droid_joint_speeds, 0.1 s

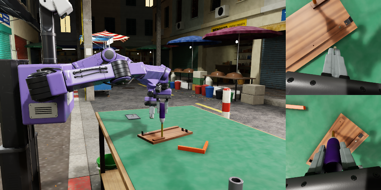R joints 101 -7 70 41 -35 -102 7, 605 35 933, 0 1 -100, -94 35 0, 32. L joints 121 8 6 70 32 -72 78, 585 198 862, -13 -36 -92, -93 36 -1, 2. Torso joints 700. Base. Camera 268 -1093 1203, 20 97 -15, 98 -20 0

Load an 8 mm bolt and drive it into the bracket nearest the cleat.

[0.00, 0.01, -0.01, 0.02, -0.01, 0.02, 0.00, 0.77, 0.01, 0.00, 0.00, 0.01, 0.00, 0.00, 0.00, 1.00, 0.000, 0.000, 0.000, 0.00]
